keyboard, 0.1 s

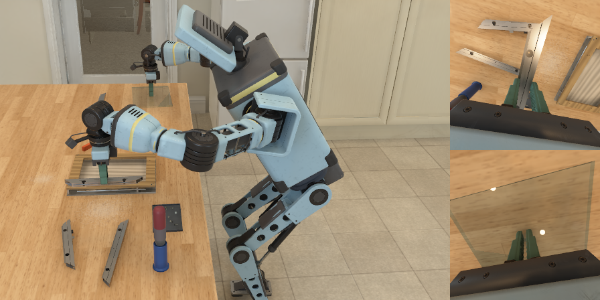R -332 1021 2429, 0 100 0, -18 0 98, 8. L -337 850 1353, 1 100 0, -14 0 99, 23. Base. Camera 1043, 2 48 88, 100 -4 0

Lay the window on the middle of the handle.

R> r8 s1 x8 L> x23
